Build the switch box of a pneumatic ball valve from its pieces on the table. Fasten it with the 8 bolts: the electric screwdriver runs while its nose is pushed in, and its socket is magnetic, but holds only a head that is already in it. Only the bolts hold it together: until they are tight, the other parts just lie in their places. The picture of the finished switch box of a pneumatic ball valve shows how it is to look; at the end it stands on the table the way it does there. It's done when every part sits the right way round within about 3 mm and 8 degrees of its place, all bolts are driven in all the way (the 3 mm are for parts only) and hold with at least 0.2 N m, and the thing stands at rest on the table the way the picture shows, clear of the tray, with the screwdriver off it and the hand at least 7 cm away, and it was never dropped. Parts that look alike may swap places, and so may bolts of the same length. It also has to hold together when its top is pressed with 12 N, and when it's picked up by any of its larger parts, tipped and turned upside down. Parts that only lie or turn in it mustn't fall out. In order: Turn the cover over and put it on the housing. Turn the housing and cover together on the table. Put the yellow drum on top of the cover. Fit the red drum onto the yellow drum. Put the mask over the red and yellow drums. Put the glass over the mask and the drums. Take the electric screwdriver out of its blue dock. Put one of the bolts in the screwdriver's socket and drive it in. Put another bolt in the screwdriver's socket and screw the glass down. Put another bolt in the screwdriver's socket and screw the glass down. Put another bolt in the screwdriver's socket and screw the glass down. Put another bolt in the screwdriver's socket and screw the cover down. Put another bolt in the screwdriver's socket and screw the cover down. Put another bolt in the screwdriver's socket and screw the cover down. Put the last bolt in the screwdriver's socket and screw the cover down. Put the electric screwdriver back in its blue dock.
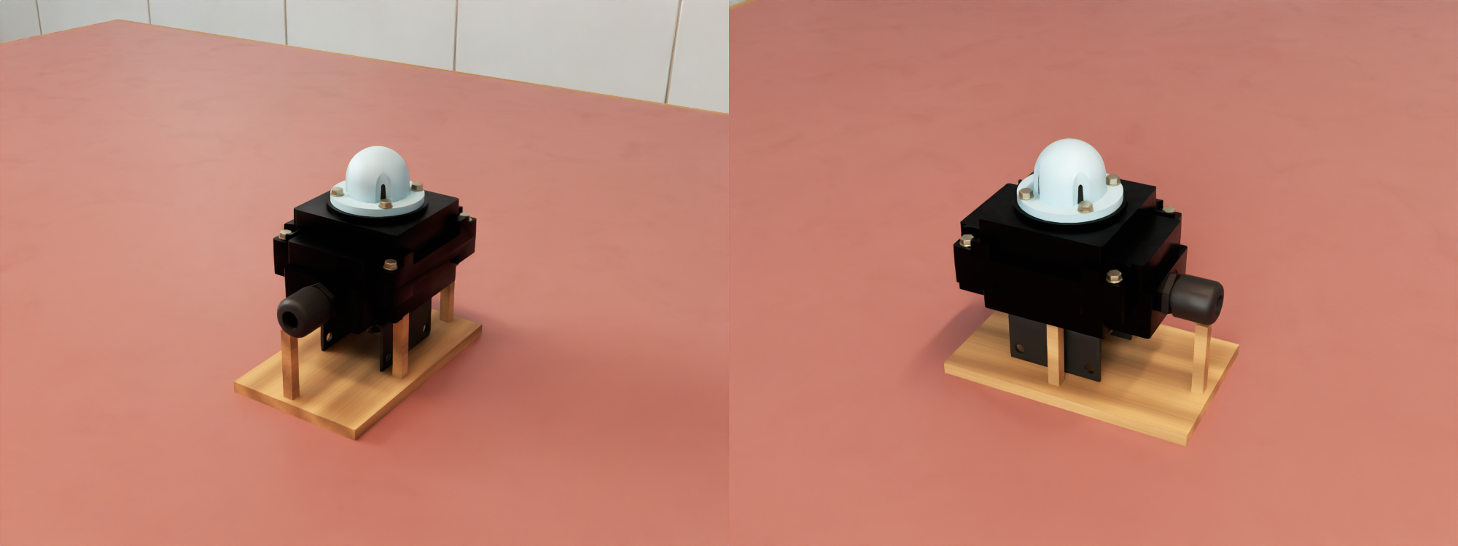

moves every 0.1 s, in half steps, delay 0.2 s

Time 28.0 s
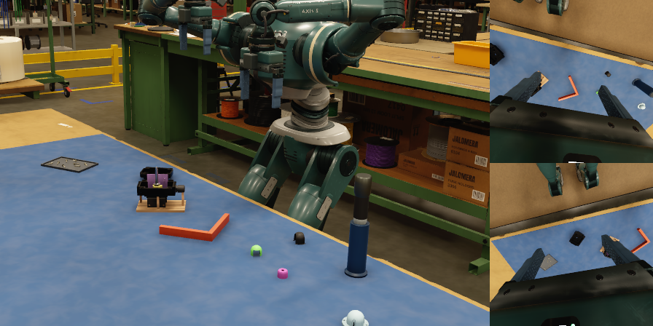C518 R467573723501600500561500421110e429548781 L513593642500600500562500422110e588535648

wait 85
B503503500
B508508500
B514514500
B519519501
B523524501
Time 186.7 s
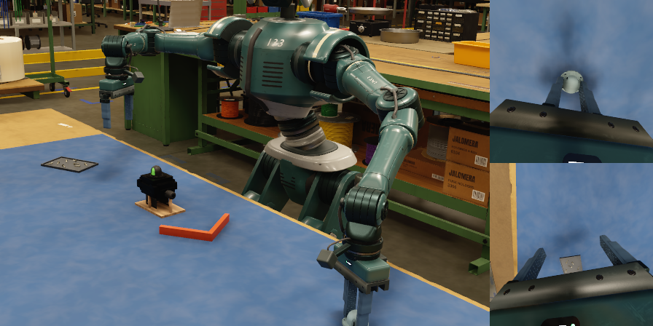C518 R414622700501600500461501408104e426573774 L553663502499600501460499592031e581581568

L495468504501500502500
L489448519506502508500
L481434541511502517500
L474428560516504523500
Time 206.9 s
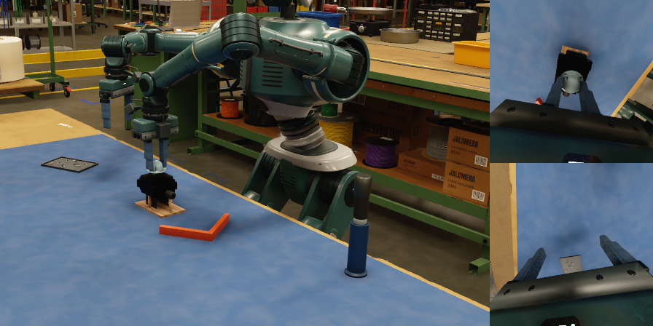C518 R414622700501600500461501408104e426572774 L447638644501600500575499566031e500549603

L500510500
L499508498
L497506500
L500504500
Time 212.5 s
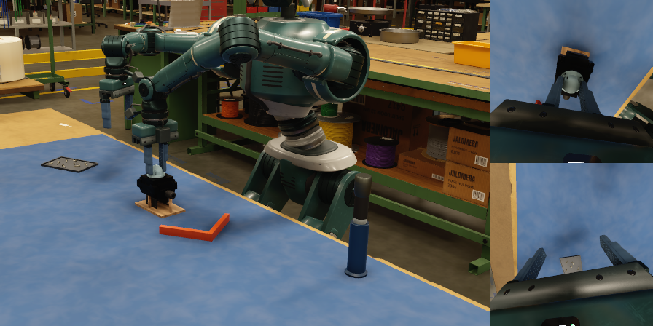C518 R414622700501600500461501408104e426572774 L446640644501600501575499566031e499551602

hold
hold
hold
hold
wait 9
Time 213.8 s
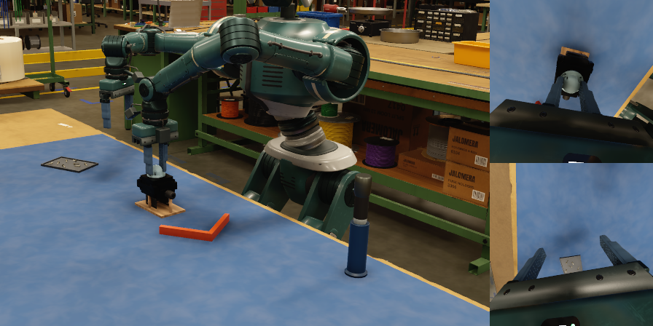C518 R414622700501600500461501408104e426572774 L446640644501600501576499565031e499551602

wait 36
L503504500
hold
hold
hold
hold
hold
hold
hold
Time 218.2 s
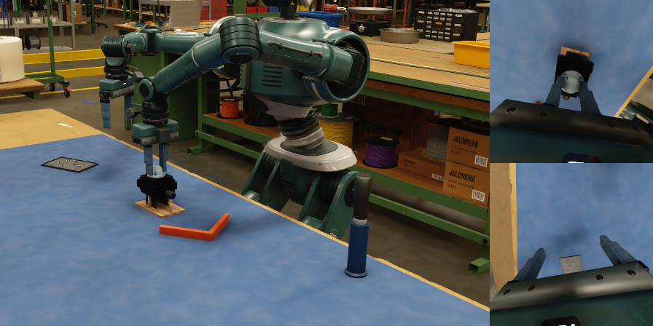C518 R414622700501600500461501408104e426572774 L447640644500600501576499565031e499551602

hold
hold
hold
hold
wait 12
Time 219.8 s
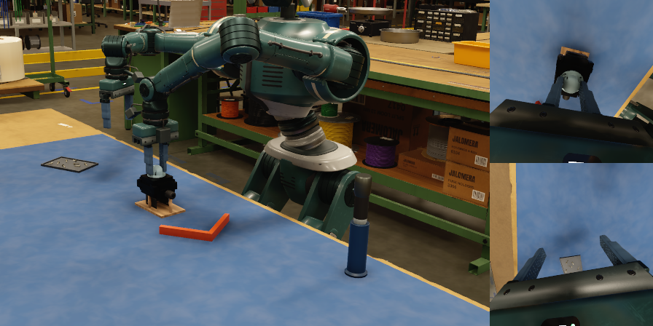C518 R414622700501600500461501408104e426572774 L447640644500600501576499565031e499551602

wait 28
L501502502500498500500
hold
hold
L501502502
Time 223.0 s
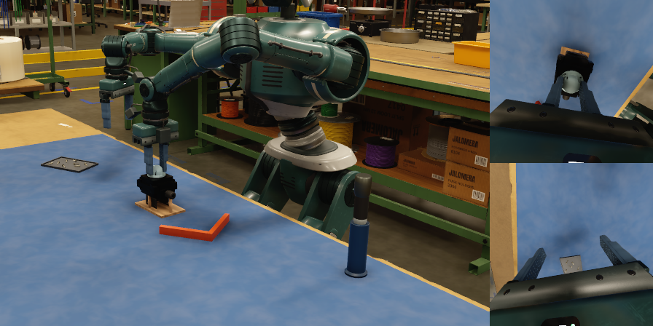C518 R414622700501600500461501408104e426572774 L447640644500600501575499566031e499551602

hold
hold
hold
hold
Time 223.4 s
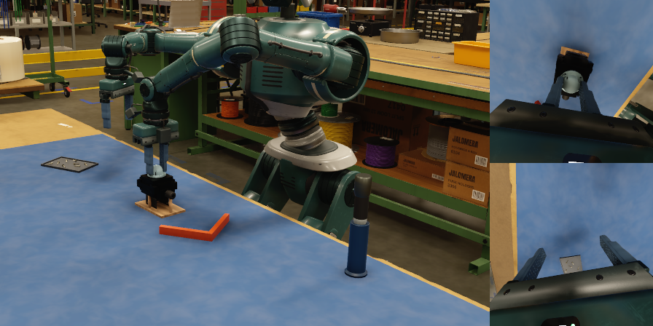C518 R414622700501600500461501408104e426572774 L447640644500600501575499566031e499550602

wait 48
L501502502502500499514
L501502502502500499510
L500500500500500500500
hold
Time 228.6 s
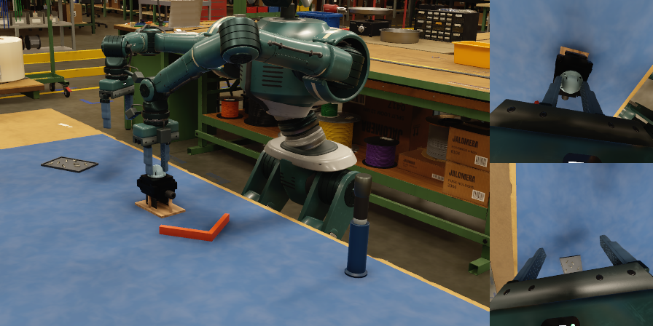C518 R414622700501600500461501408104e426572774 L447641644501600501575499566041e499551602

L500498500
L502490499
L502480499
L499466498
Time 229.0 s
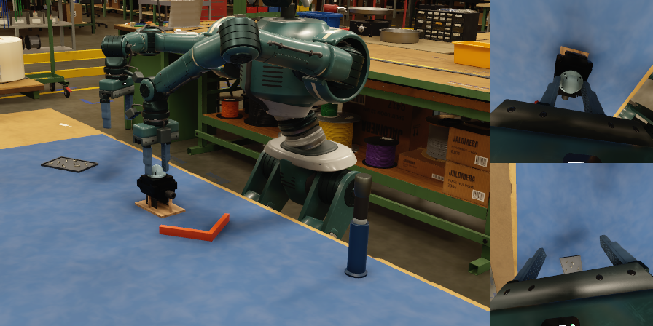C518 R414622700501600500461501408104e426572774 L447640644501600501575499566041e499551602

L497458500
L498464501
L501476502
L500488500
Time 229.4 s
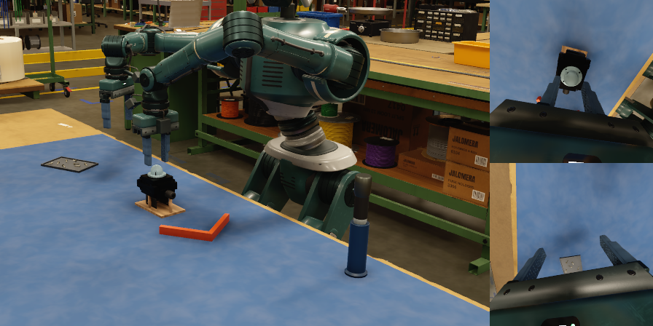C518 R414622700501600500461501408104e426572774 L447633644500600501575499566041e501547601

hold
hold
hold
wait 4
B498502500
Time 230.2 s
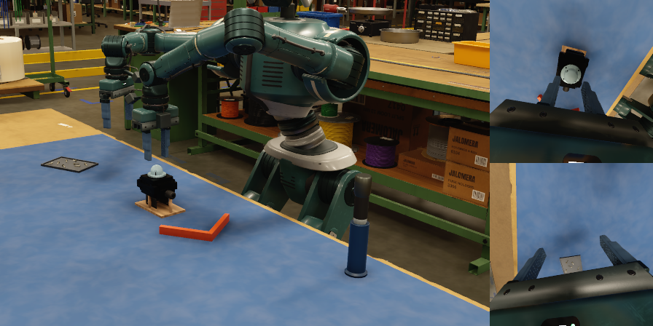C518 R414622700501600500461501408104e426572774 L447631644501600501575499566041e501546601

B494508500
B489516499
B484523499
B481528498
B478532498
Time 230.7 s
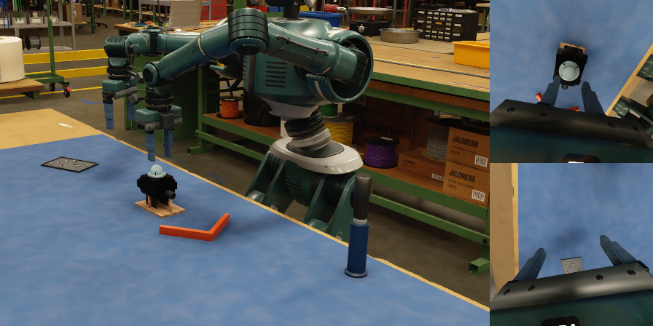C518 R417622699501600500461501408104e430572773 L450631644501600501575499566041e505546600

B476533498
B476533499
B477532499
B480529499
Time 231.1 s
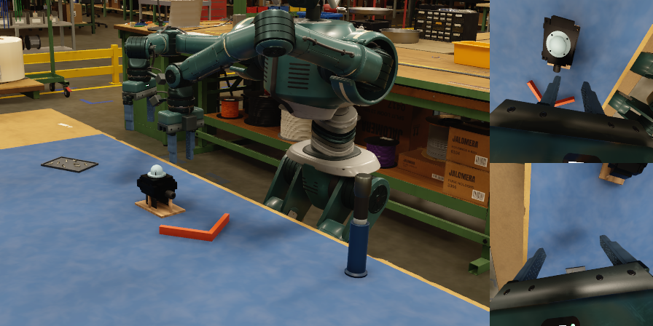C518 R432622695501600500461501408104e445572769 L465631639501600501576499565041e520546596

B484523498
B488518499
B493510499
hold
